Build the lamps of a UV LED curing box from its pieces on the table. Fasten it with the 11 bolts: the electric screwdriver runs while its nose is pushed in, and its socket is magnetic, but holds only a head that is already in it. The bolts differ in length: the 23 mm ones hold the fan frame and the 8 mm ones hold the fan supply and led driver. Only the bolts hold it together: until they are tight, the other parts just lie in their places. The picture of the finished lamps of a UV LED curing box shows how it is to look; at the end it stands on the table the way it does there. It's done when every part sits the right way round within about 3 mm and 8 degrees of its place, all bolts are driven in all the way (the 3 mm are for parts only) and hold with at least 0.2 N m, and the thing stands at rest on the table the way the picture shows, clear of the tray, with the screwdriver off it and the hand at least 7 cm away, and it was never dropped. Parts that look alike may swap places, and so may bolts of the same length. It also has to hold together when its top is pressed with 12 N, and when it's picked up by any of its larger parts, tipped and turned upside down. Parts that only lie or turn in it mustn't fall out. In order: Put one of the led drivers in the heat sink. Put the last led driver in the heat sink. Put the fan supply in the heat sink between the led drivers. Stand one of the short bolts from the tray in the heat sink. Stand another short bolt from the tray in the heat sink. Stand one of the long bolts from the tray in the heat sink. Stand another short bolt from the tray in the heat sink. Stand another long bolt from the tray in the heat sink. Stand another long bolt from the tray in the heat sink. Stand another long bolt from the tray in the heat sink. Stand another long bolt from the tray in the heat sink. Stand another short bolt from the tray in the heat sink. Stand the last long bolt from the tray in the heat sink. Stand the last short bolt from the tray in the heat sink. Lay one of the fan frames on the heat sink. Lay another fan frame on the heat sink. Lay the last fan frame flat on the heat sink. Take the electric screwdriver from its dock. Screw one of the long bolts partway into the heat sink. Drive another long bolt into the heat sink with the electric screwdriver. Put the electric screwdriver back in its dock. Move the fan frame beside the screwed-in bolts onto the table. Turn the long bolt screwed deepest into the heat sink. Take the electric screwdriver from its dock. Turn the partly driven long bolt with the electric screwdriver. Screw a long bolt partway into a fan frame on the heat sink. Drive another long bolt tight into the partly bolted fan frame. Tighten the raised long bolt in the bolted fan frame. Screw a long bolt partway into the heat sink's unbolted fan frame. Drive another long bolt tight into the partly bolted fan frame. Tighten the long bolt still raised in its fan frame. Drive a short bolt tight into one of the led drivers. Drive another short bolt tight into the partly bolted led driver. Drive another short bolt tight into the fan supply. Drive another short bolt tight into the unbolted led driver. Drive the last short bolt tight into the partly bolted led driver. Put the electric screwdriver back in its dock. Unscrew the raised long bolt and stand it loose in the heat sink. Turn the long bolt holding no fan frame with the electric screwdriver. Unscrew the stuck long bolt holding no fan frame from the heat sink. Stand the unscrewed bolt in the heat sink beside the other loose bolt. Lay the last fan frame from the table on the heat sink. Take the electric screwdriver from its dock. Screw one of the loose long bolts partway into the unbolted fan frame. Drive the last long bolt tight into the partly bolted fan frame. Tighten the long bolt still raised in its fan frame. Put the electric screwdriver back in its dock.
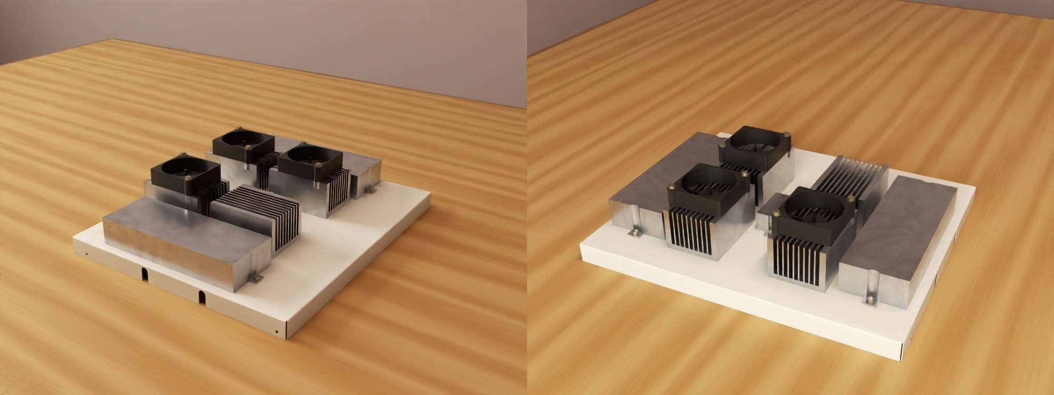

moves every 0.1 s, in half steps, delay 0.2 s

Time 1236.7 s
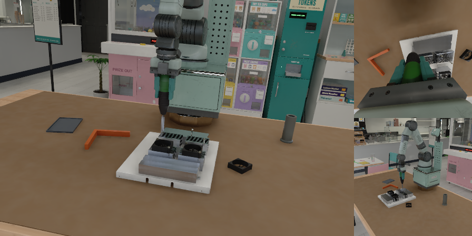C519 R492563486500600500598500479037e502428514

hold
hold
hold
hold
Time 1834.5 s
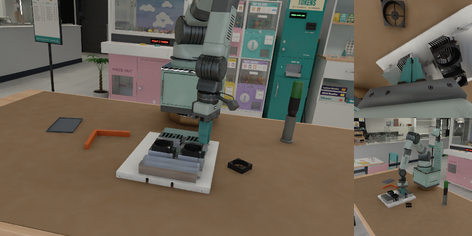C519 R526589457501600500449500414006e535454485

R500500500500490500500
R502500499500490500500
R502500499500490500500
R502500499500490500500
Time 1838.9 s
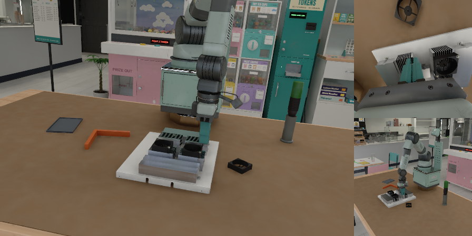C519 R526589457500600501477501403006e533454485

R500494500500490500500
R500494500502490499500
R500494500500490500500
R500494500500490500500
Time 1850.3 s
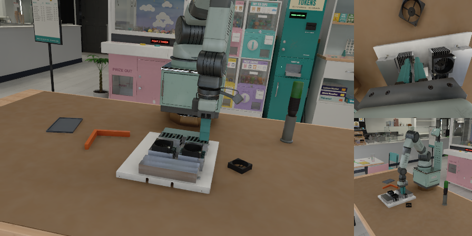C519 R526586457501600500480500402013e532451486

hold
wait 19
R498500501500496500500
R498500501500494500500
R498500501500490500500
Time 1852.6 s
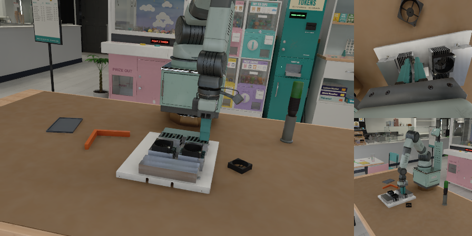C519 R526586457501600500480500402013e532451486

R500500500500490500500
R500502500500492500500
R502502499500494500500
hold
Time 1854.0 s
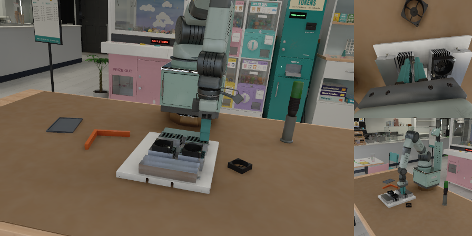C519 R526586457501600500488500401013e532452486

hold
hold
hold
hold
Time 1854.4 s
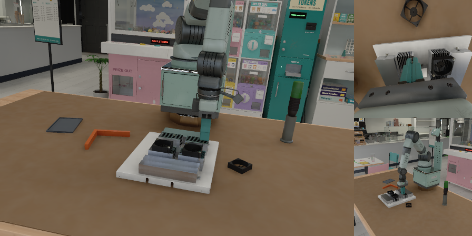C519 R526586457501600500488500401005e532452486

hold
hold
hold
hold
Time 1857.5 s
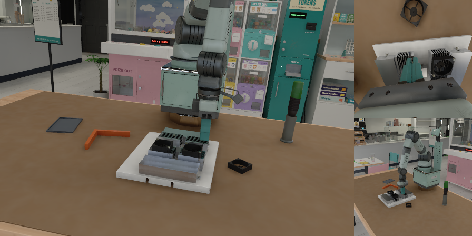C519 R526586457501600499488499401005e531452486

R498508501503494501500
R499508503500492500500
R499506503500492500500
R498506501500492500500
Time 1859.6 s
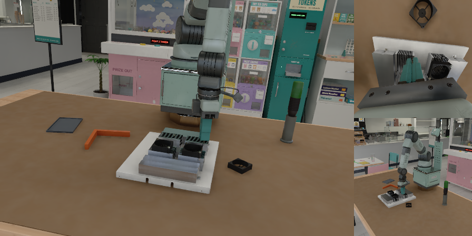C519 R526586457501600499509499400005e530451486

hold
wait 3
R499508503500498500500
hold
R499508503500496500500
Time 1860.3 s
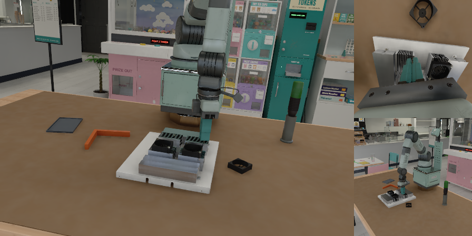C519 R526586457501600500509500400005e530451486

R499508503503494501500
R499508503503494501500
R499508503500492500500
R501508502500492500500
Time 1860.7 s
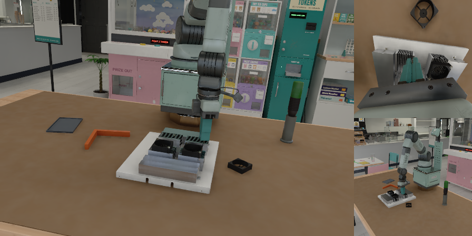C519 R526586457501600500512500401005e530451486

R501508502500492500500
R501508502502492499500
R501508502500492500500
R501508502500492500500
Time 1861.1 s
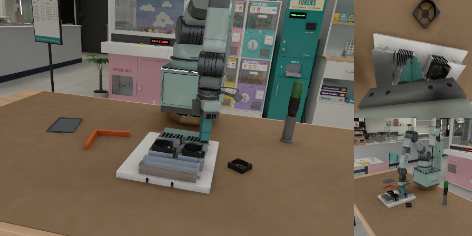C519 R526586457501600500517499401005e529451486

R501508502500492500500
R499508503502492499500
R501508502502492499500
R499508503502492499500
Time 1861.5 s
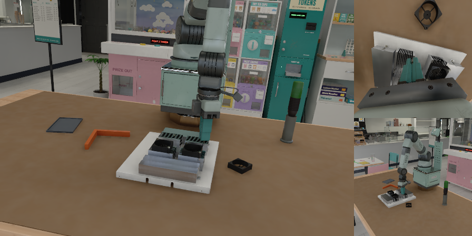C519 R526586457501600499522499402005e529451486

R499508503500492500500
R499508503500492500500
R499508503503494501500
R499508503503494501500
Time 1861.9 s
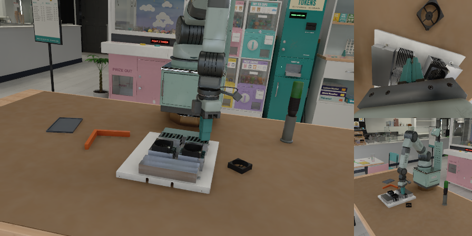C519 R526586457501600499527499404005e528451486

hold
hold
hold
hold
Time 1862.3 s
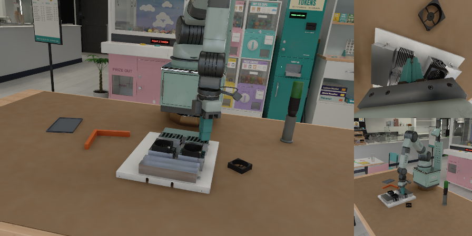C519 R526586457501600500530500404005e528451485

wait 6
R501508502500498500500
R501508502500496500500
R499508503500494500500
R499508503500494500500
R499508503500492500500
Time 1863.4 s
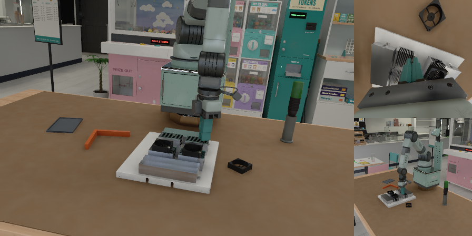C519 R526586457501600500532499405005e528451485

R499508503503492501500
R499508503503492501500
R499508503500492500500
R499508503500492500500
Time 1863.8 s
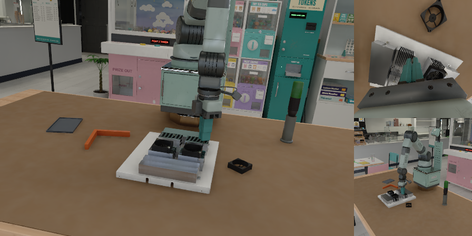C519 R526586457500600500536500407005e528451485

R499508503500492500500
R498508501503492501500
R498508501503492501500
R498508501500492500500
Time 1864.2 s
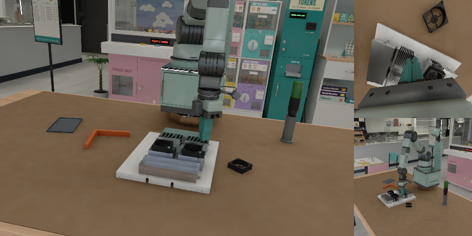C519 R526586457501600500541500409005e527451485

R498508501500492500500
R498508501500492500500
hold
R499508503500496500500
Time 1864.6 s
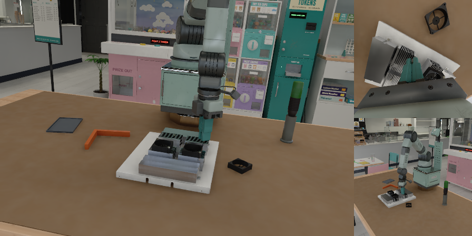C519 R526586457501600500546500411005e527451485

R499508503500496500500
hold
R499508503503498501500
hold
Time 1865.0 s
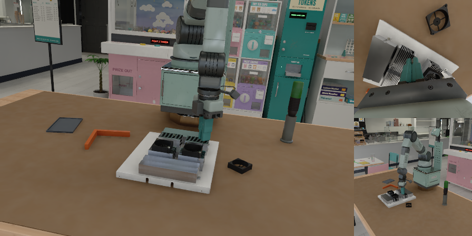C519 R526586457501600499548499412005e526451485

hold
hold
R499508503500500500500
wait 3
R499508503500498500500
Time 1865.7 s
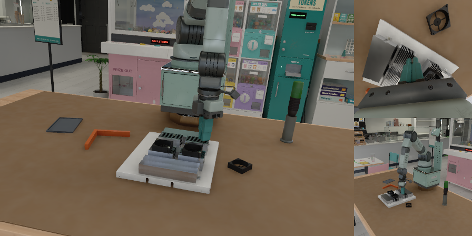C519 R526586457501600500549499413005e527451485

R499508503500494500500
R499508503503488501500
R499508503503480501500
R499508503500472500500
R499508503500466500500
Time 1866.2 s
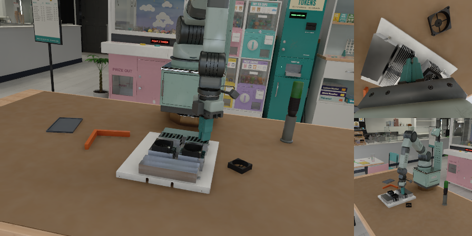C519 R526586457500600500556500417005e526451485

R499508503502464499500
R499508503503468501500
R499508503500474500500
R499508503500480500500
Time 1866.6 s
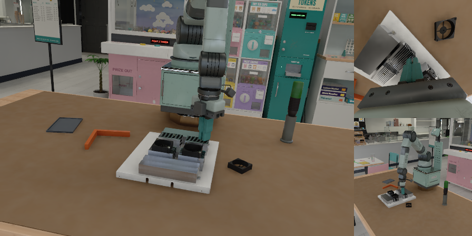C519 R526586457501600500573500432005e524451485

R499508503500486500500
hold
hold
hold
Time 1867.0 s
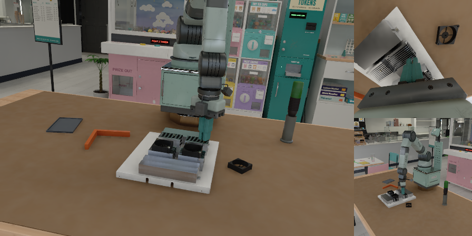C519 R526586457500600500580499440005e524451485

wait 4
R498506501
R498502501
R498500501503500501515
R498500501503500501507
hold
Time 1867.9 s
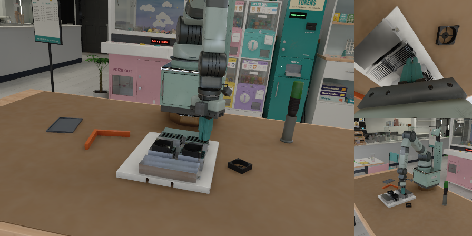C519 R526586457500600500580499440005e524451485

R500500500500500500500
hold
R500500500
hold
hold
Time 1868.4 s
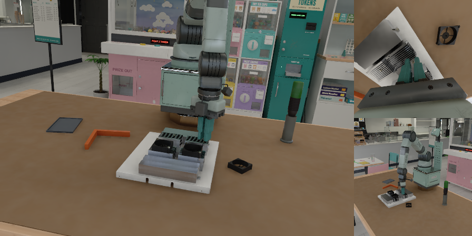C519 R526586457500600500580500440012e524451485

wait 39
R500494500500492500500
R500488500500482500500
R500480500500470500500
R498476501500460500500
R497468499500446500500
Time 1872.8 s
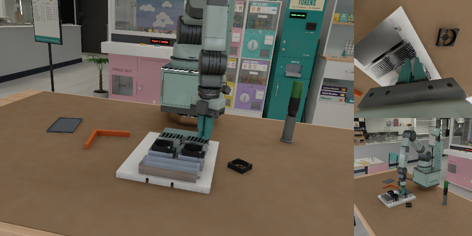C519 R526584457500600500587500450012e523449486

R500462500500434500500
R500460500500434500500
R500466500500444500500
R500474500500458500500
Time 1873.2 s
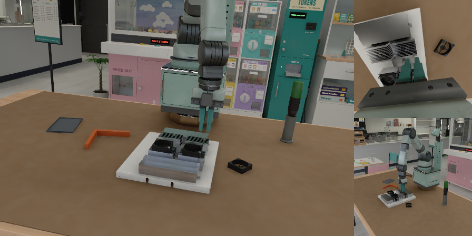C519 R526577457500600500600500490012e518444491

R501482502500468500500
R501490502500480500500
R500496500
hold
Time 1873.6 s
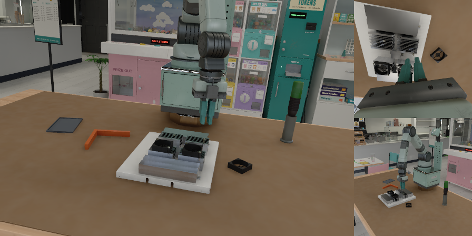C519 R526573457500600500599500515012e515442493

hold
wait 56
R500502500500512500500
R502504499500528500500
R502506499500544500500
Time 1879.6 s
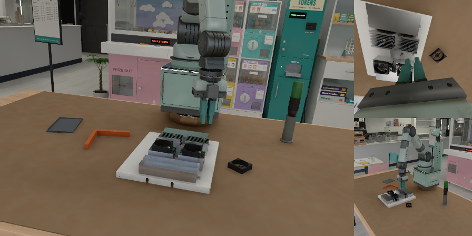C519 R526573457500600500599500514012e515442493

R500506500500560500500
R500508500500576500500
R500510500500590500500
R500512500500594500500
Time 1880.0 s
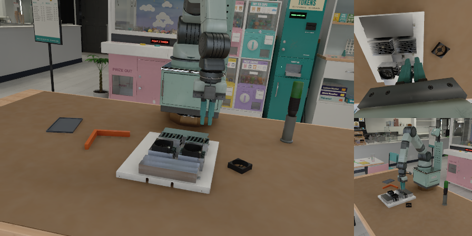C519 R526574457500600500598500479012e520442493

R498512501500598500500
R500510500500598500500
R500510500500596500500
R501512502500596500500
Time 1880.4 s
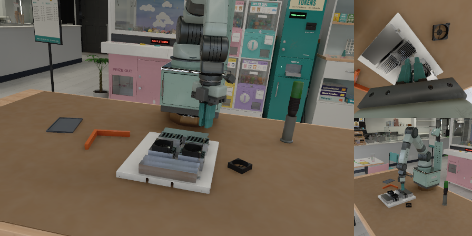C519 R526576457500600500562500422012e526444492

R501512502500598500500
R500510500500598500500
R499510498500598500500
R500510500500596500500
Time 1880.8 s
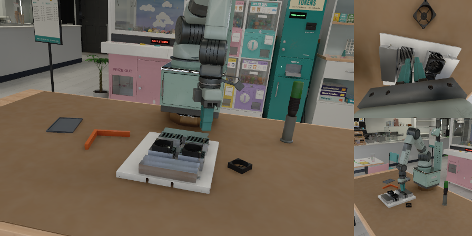C519 R526578457500600500497500400012e533446491

R500510500500594500500
R500508500500582500500
R500506500500568500500
R500504500498552501500
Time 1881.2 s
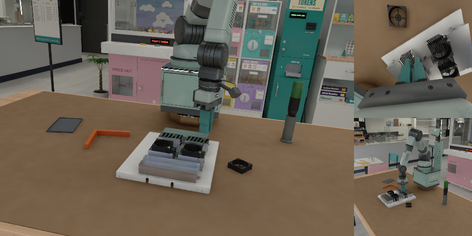C519 R526580457501600500435500424012e539449491

R500504500498538501500
R500504500500520500500
R500502500
hold
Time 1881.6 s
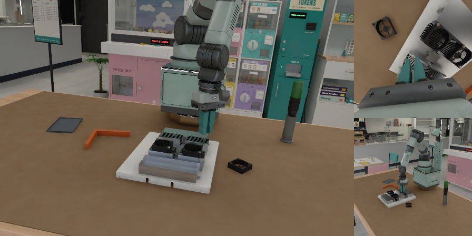C519 R526581457500600499413500451012e543450491

hold
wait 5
R500492500
R500478500
R500476500500500500503
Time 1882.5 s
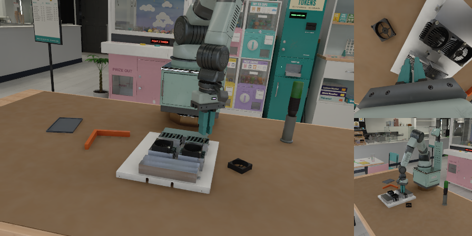C519 R526581457500600500412500452012e543450491

R500490500
R500510500
R500522500
R499522498500502500500
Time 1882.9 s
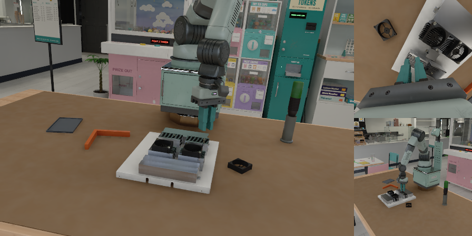C519 R526578457500600500412500452015e543449493

R501516497
R502510499
R500506500
R500506500
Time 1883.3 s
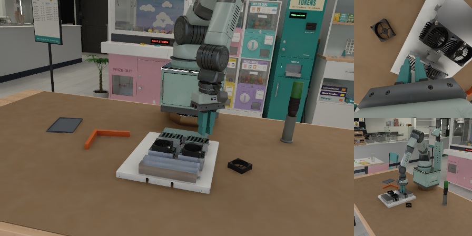C519 R526582456500600500412500452015e543451490

R500506500
R500504500
hold
hold
